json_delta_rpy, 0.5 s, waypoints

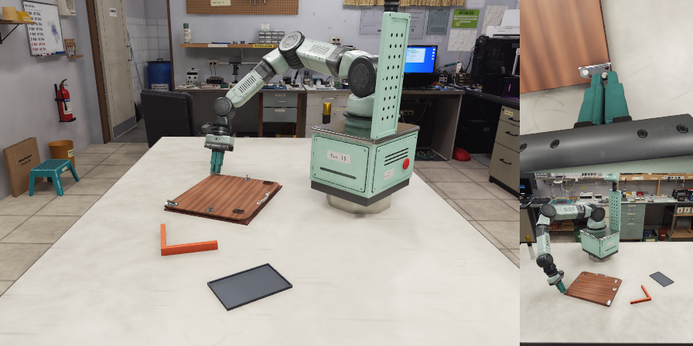R 480 180 29, -17 35 -92, 91 43 -1, 6. Camera -596 1012 487, 67 -66 -33, -70 -72 1

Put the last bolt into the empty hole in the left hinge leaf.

{"arm": {"position": {"x": 0.0, "y": -0.2, "z": 0.9}, "grip": 0.11}}
